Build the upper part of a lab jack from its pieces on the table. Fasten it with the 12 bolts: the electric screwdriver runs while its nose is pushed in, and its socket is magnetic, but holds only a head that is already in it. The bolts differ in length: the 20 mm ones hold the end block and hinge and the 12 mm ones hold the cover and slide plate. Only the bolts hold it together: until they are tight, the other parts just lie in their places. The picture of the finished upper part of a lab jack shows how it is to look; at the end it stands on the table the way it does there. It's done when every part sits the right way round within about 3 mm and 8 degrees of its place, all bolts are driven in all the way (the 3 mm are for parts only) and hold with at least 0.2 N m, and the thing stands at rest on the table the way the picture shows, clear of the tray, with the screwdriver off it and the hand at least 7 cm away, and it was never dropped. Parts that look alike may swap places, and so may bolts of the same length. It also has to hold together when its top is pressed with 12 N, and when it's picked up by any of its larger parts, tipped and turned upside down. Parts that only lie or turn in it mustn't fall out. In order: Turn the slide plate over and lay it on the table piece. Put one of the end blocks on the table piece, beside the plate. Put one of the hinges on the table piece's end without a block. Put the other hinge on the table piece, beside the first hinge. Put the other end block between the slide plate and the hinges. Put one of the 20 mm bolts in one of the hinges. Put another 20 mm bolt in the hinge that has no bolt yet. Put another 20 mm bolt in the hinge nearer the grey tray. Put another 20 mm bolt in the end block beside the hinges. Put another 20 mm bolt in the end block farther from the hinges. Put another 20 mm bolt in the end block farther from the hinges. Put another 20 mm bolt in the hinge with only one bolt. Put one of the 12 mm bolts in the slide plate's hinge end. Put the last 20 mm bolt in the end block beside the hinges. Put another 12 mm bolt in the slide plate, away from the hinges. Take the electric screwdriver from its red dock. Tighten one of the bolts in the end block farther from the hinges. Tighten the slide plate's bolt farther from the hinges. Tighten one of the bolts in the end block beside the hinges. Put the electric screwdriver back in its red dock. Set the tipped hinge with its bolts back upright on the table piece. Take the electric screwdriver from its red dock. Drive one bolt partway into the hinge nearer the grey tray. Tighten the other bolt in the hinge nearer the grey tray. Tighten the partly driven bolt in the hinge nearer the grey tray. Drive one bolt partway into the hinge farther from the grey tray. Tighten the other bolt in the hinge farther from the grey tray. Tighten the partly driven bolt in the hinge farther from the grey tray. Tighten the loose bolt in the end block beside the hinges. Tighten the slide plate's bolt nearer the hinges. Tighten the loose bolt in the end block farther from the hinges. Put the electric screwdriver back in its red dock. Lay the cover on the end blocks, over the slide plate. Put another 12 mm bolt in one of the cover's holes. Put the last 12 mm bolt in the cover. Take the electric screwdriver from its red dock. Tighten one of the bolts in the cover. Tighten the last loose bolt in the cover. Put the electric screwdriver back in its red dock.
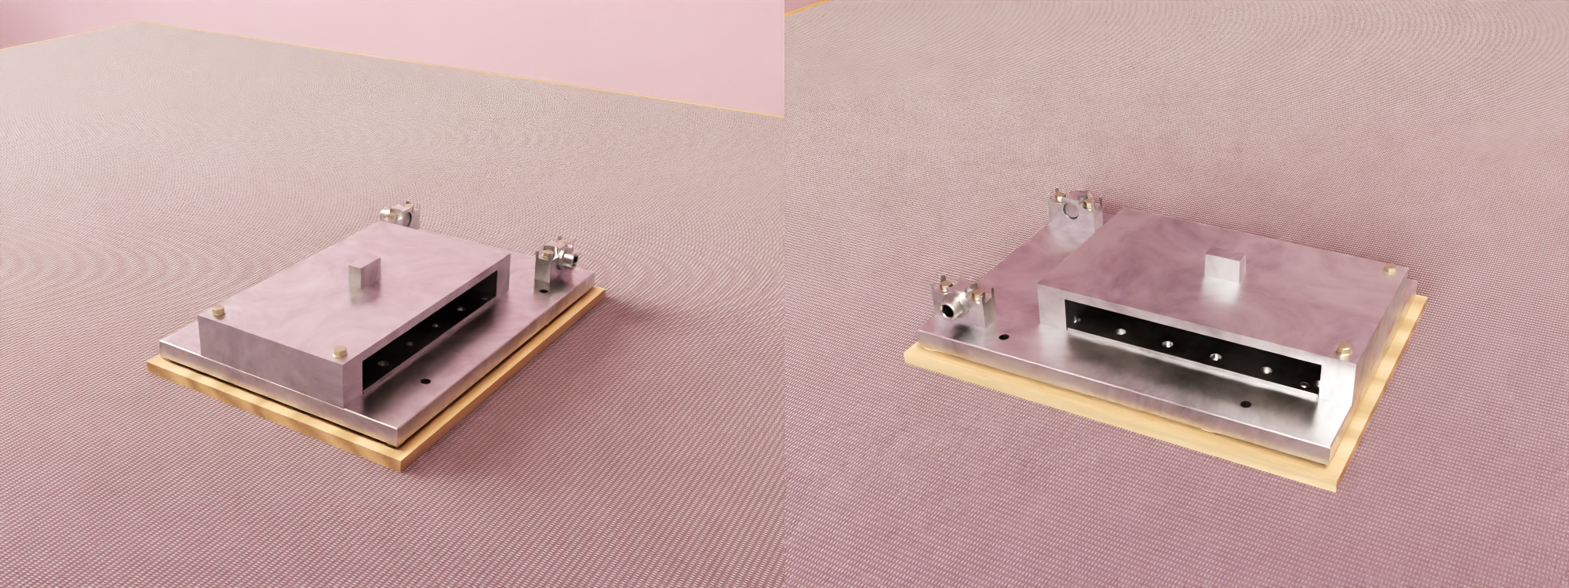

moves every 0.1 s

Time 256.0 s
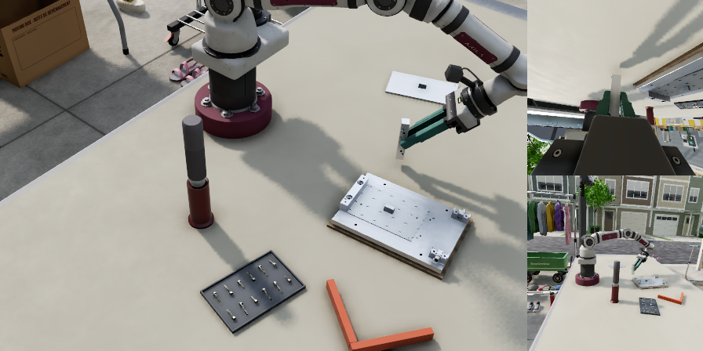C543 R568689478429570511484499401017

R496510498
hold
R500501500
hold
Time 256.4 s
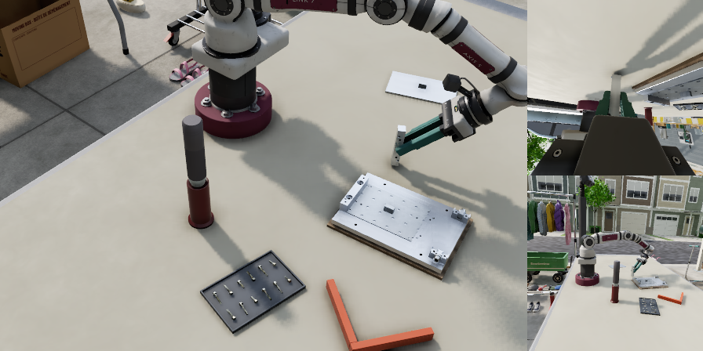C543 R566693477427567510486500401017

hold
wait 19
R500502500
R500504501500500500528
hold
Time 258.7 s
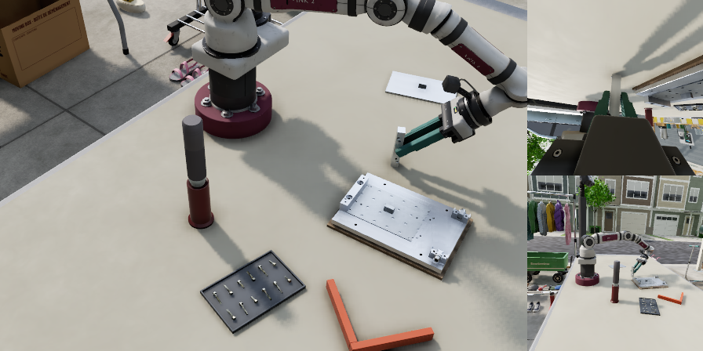C543 R566694478427567510486500401027

R500501500
hold
hold
R500495500500499500500
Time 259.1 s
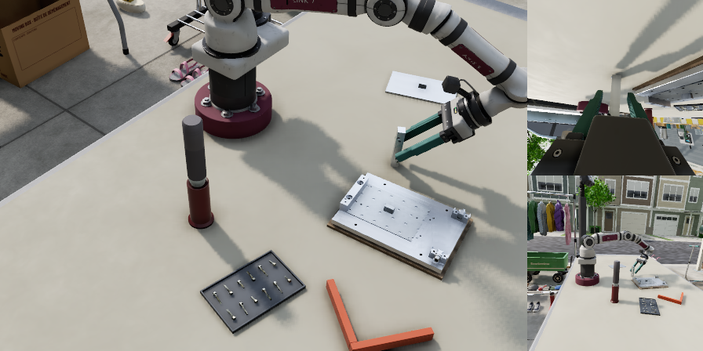C543 R566694477427567510486500401045

R500489500500496500500
R500490500499489501500
R501494500498481503500
R500497500498475504500
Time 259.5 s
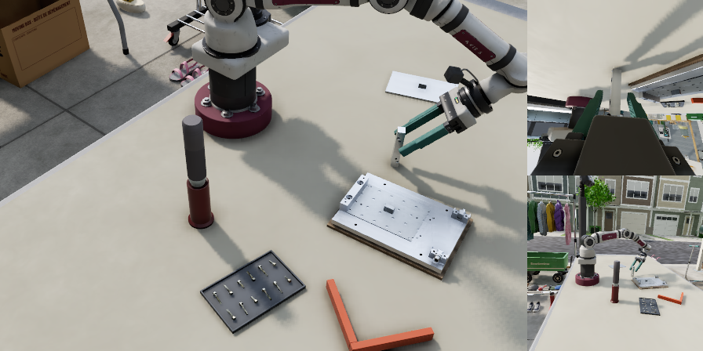C543 R567691477425565494506498400045

R500498500497472504500
R500498500497471503500
R501497500498470503500
R501498501498471504500
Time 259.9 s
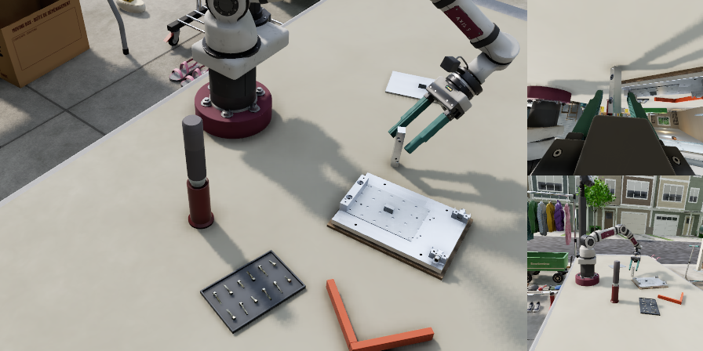C543 R567690477431561461547496412045

R501498500497471504500
R501498500497471503500
R501498500498471503500
R500499501498471504500
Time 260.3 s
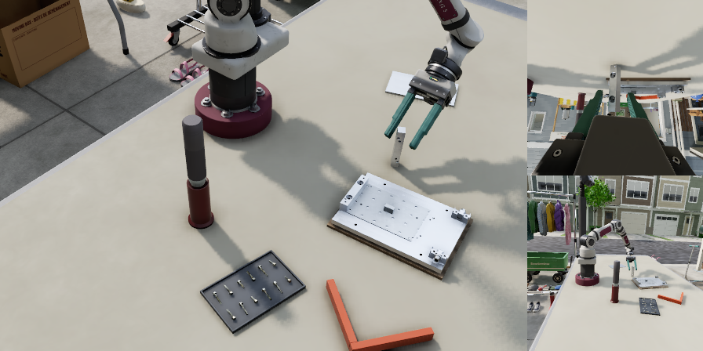C543 R567689477451556433579496439045

R500499501497471504500
R500500501497472503500
R500501501498474503500
R500502501499479503500
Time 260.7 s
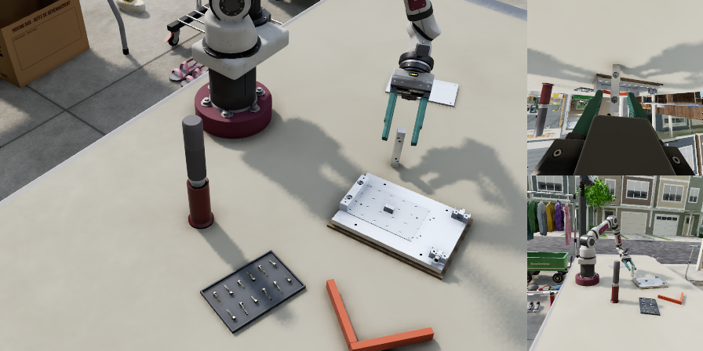C543 R567689477476552418596498471045

R500502500499485502500
R500502500499492501500
hold
hold
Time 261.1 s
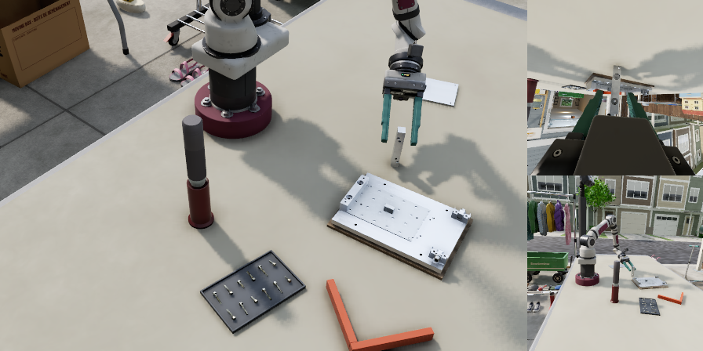C543 R568690477488550414599499485045

hold
hold
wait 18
R500502500
R500506500
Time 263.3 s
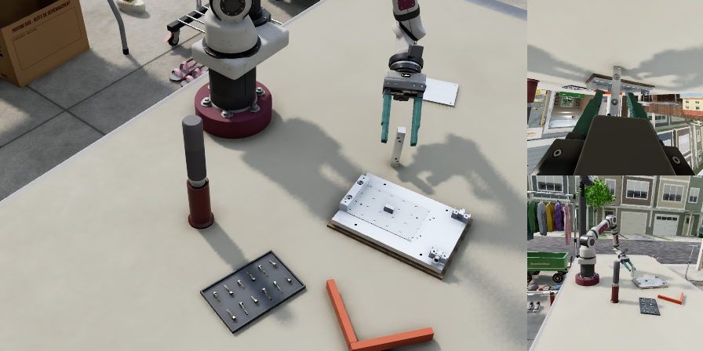C543 R567690477487550414599500485045

R500509500
R500509500
R500506500
hold
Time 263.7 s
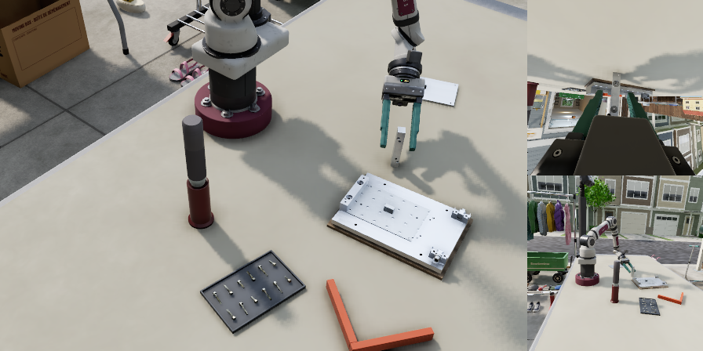C543 R567694477487550414599499485045

hold
R500500500500500500460
R500500500500500500460
R500500500500500500460
R500500500500500500460
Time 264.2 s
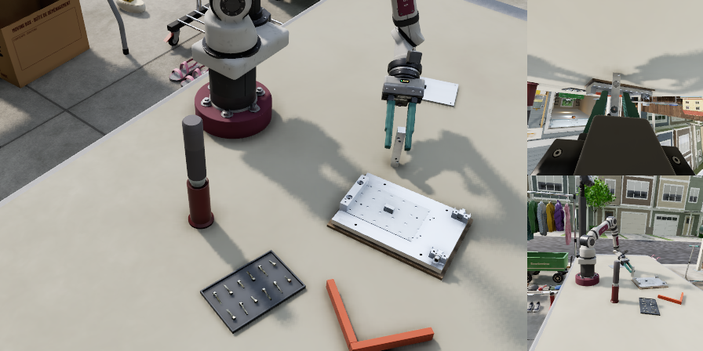C543 R567694477487550414599499485019

hold
hold
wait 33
R500496500
R500490500
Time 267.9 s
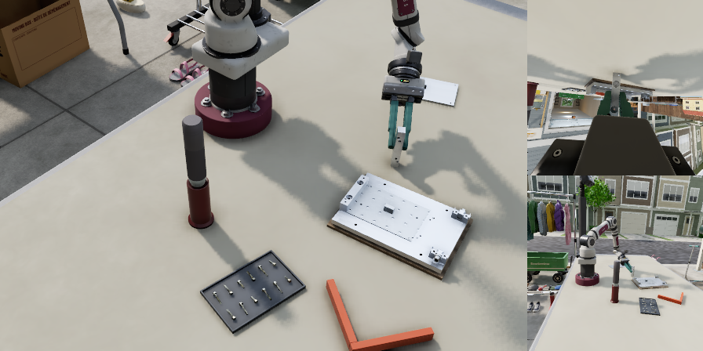C543 R567693477487550414599499485013

R500484495505501500500
R502480489511503498500
R503483481517505497500
R503489475523507496500
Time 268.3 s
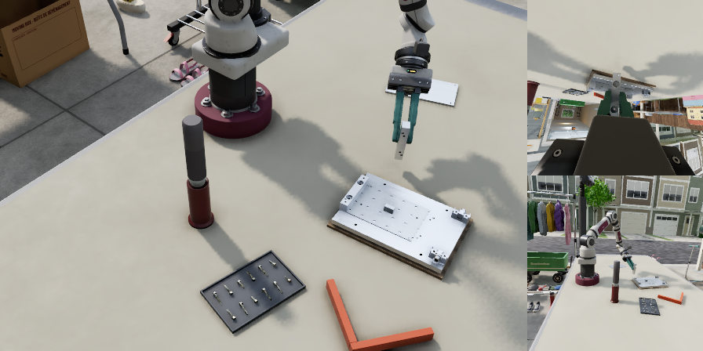C543 R568686473485563424598500481013

R503494472526507494500
R505496471526507493500
R505497470526507492500
R504497471525507491500
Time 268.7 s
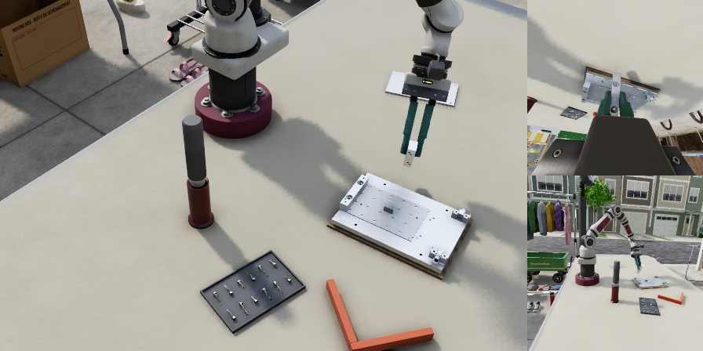C543 R570685461485588455596501470013

R504498471525507490500
R503500471525507490500
R503502471524507490500
R503502472524507489500
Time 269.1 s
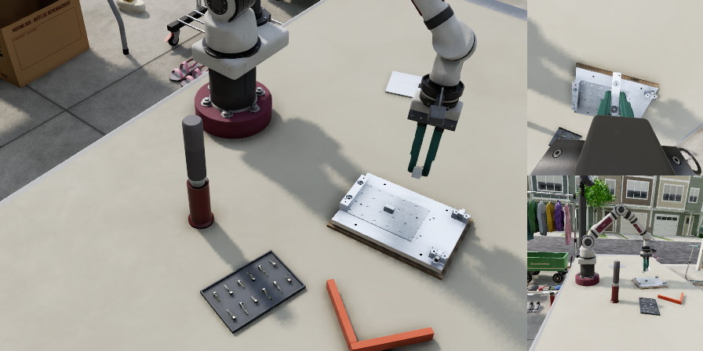C543 R571685450494599487592500462013

R503504472525507487500
R504505472524507486500
R504508472524507486500
R504511473523507486500
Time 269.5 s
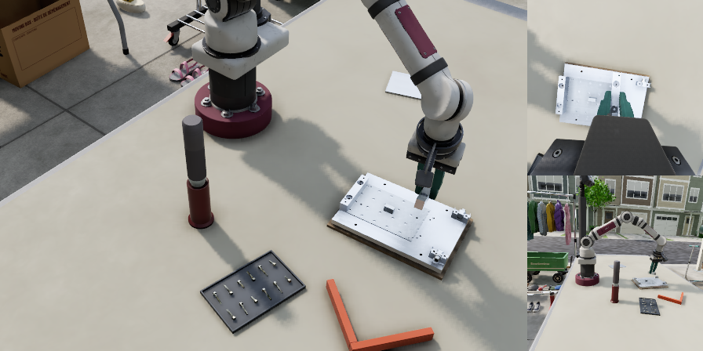C543 R573687437515595527587500451013

R503516480518506489500
R502520489510504493500
R501520496
R500515499501500499500
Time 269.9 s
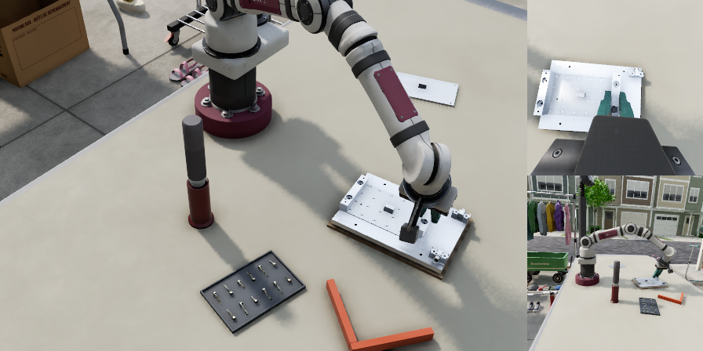C543 R574694431528587542584499446013

R500509501
hold
hold
hold
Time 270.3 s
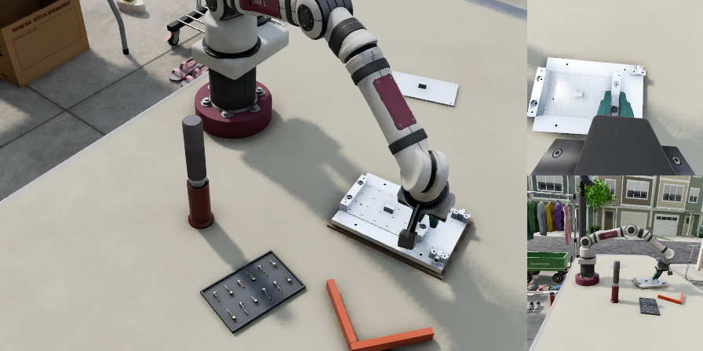C543 R574696431528586542584499446013

hold
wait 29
R500501499
R500503499
R500504500
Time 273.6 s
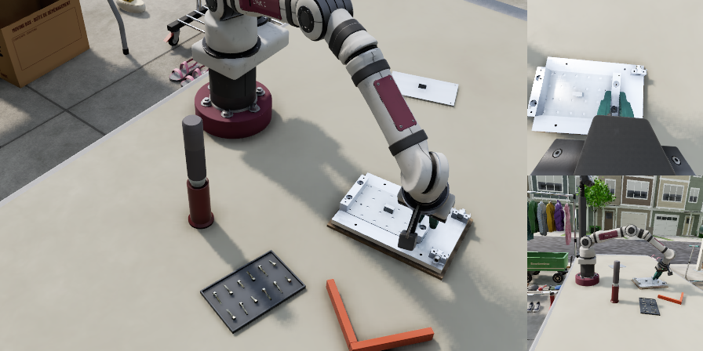C543 R574697431527586542584500446013

R500504500
R500503500
R500502500
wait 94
R500502500500500500514
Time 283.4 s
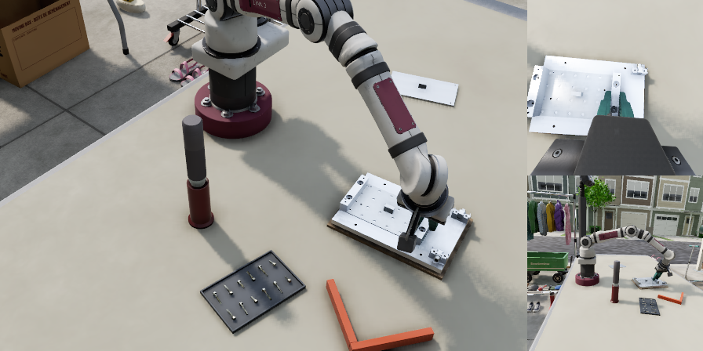C543 R574698431527586542584499446013

R500502500500500500510
hold
hold
R499497499
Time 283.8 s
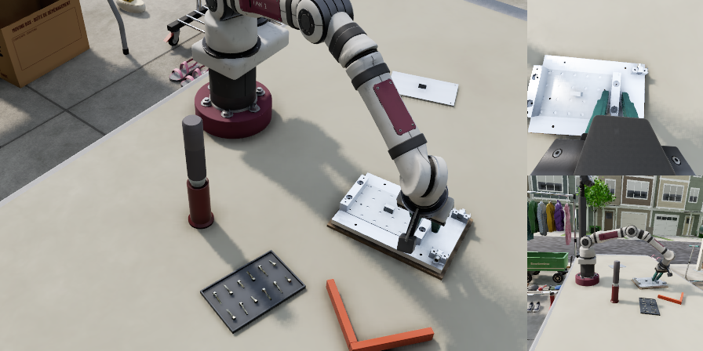C543 R574698431527586542584499446023

R498491496
R493484492500502501500
R486478487500505502500
R477478486500512504500
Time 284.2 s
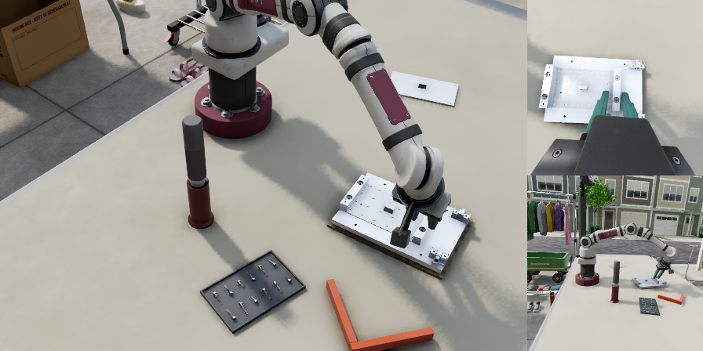C543 R570691427528587540581501442023

R469482487500520506500
R464487489500526508488
R461490491500528509500
R460492492500528509500
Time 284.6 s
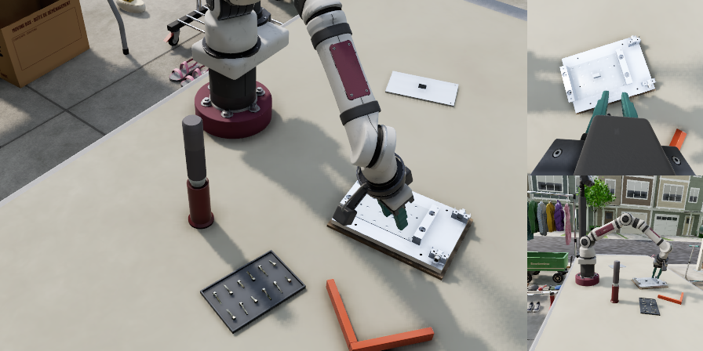C543 R557686422532590530558507419022

R460494493500528509500
R461496492500528509500
R462498491500529509500
R462499491500529509500
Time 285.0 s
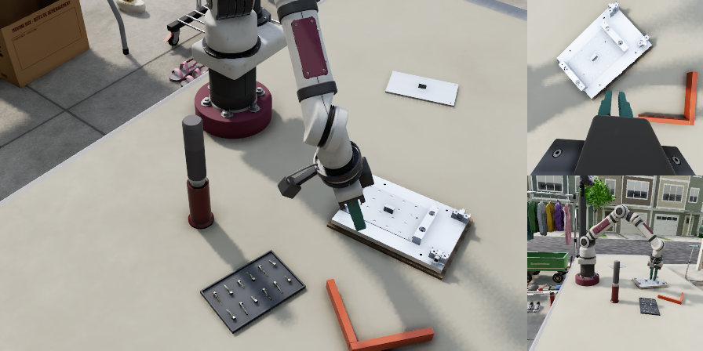C543 R541684419531594517519511403011

R461499492500528509500
R461500492500528510500
R461502492500528510500
R460504492500528509500
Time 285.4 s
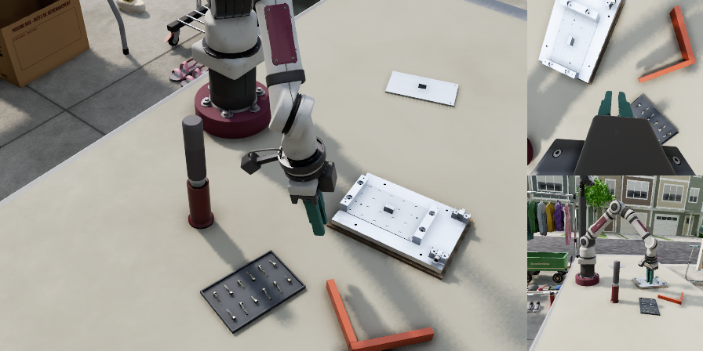C543 R522684415522597504472510404011

R460506492500529509500
R462509492500529509500
R462513491499528510500
R465519492499526509500
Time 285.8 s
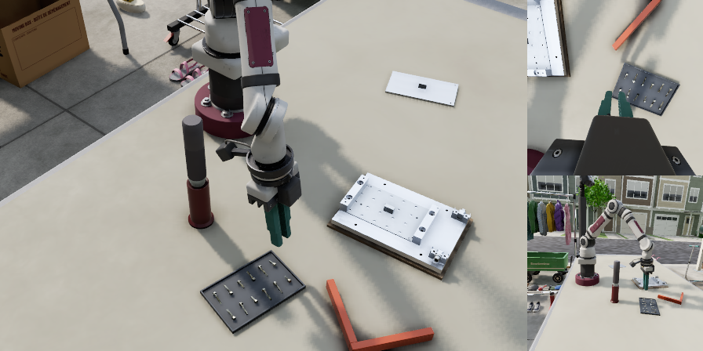C543 R506689411511599497436505423011

R470527493500523508500
R478530495500516506500
R488526498499508503500
R495518500499503501500
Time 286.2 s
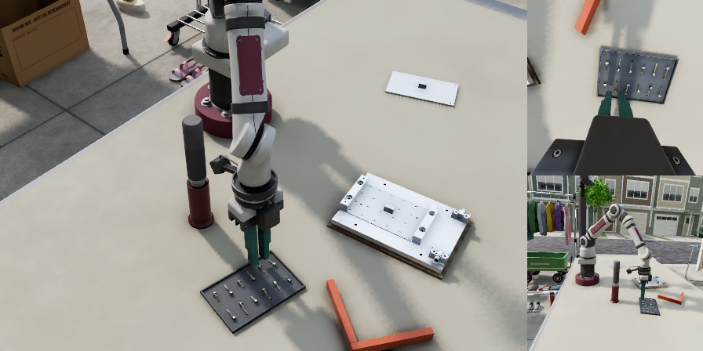C543 R498700410504600496422500437011

R498508501500501501500
hold
hold
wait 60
R500501500
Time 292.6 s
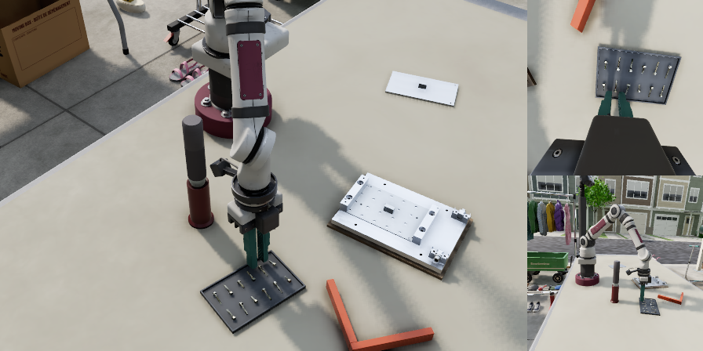C543 R498701410503600496422500438011

R500503499
R500505499
R500506499
R501505500
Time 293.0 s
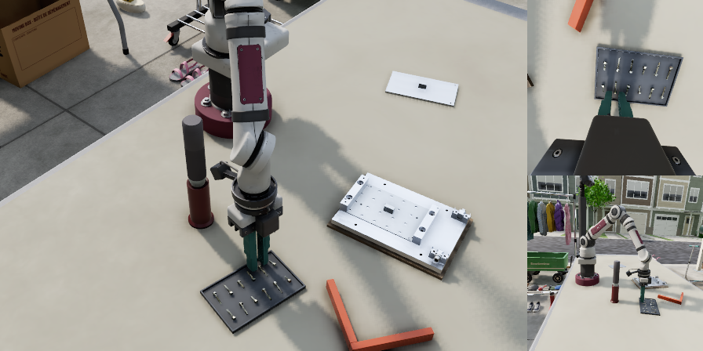C543 R498703410503600496422500438011

R501503500
R500501500
hold
R500500500500500500488
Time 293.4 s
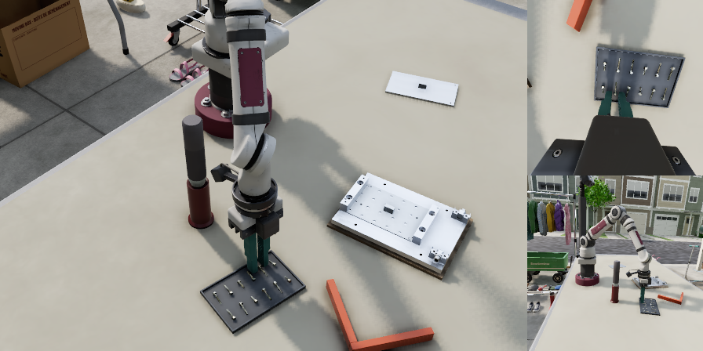C543 R498703410503600496422500438011

R500500500
hold
hold
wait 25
R500495500
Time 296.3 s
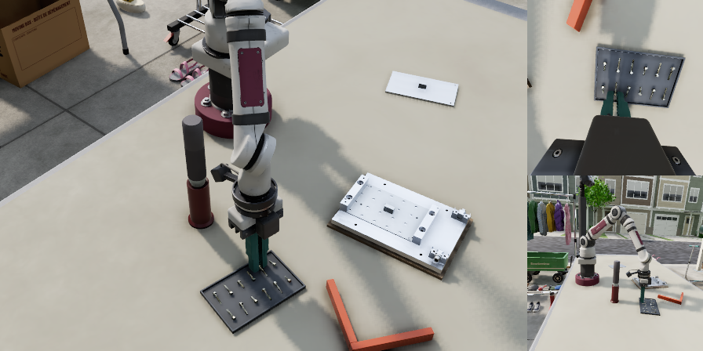C543 R498703410503600496422500438006

R500487500
R502477500500499501500
R506469500499497503500
R516468503498491509500
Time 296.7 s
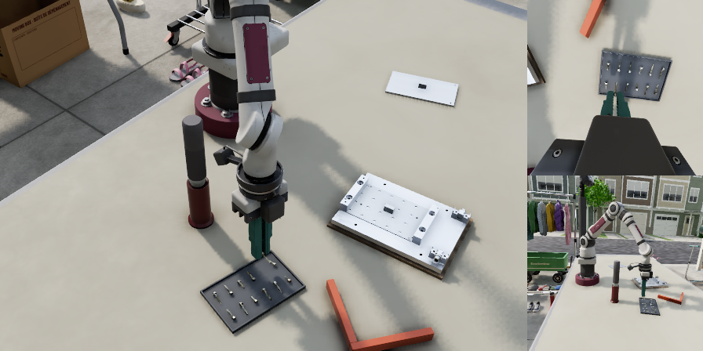C543 R499694410501600495423498436006

R528471507496484515500
R535477511495480519500
R538483513495479520500
R538488513495479521500
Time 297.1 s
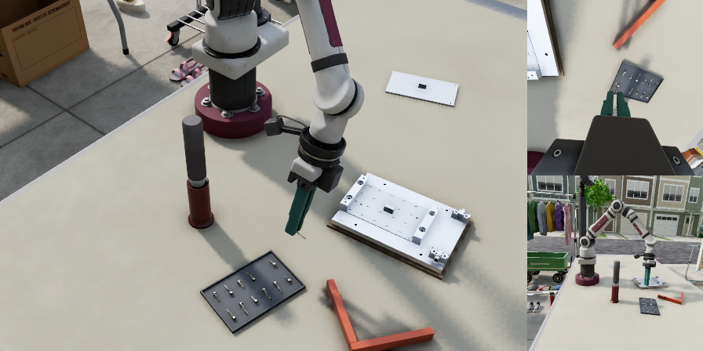C543 R514683414476596483450473418006

R537490512495479520500
R536491511494479520500
R536492510494479520500
R537493509495479520500
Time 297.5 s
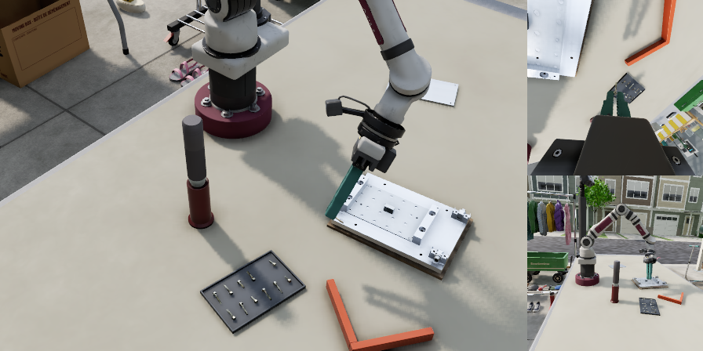C543 R528680418458585467482457411006

R539494510495479520500
R538496510495478520500
R537497510494478520500
R537499511494479520500
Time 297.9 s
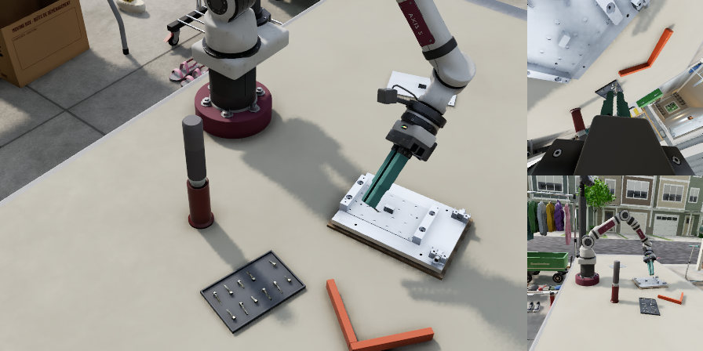C543 R546677423448564444529451418006

R538499511494479520500
R538500511495478520500
R538502511495478520500
R537503510494478520500
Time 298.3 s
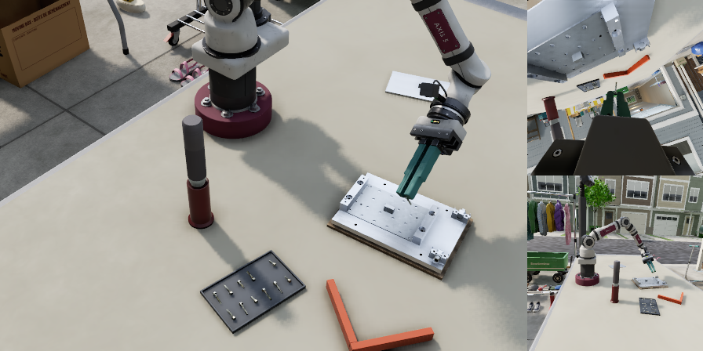C543 R560677428451547426561458433006

R536504510494478520500
R535504510494478520500
R535505511494478520500
R536507511494478520500
